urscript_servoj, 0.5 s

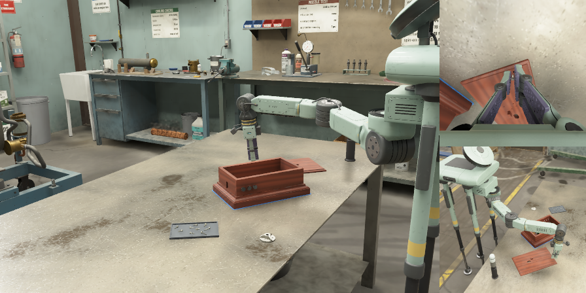R joints 45 96 -92 51 -86 98 -19, 845 -234 810, -9 -6 -99, 43 -90 1, 6. Torso joints 580. Base. Camera -55 1309 1359, 55 -79 -27, -82 -57 -3
servoj([0.7818, 1.6815, -1.6082, 0.8980, -1.5074, 1.7054, -0.3354])
rq_move(242)
set_torso([0.580])
set_base([0.000, 0.000, 0.0000])

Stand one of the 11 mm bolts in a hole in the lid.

servoj([0.7589, 1.6651, -1.6209, 0.8525, -1.5128, 1.7074, -0.3770])
rq_move(254)
